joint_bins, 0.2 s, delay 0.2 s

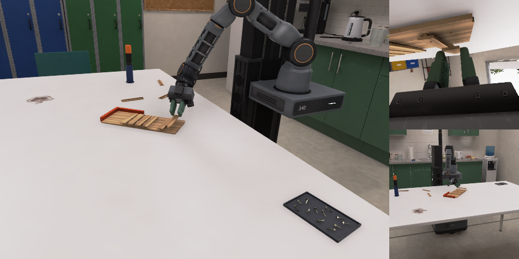R joints 113 50 101 80 45 40, -19 -515 54, 55 -50 -67, 67 74 0, 22. Torso joints 480. Base. Camera 991 -933 469, -82 41 -41, 43 90 3

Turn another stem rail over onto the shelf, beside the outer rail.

128 128 128 128 128 128 51 128 128 128 128
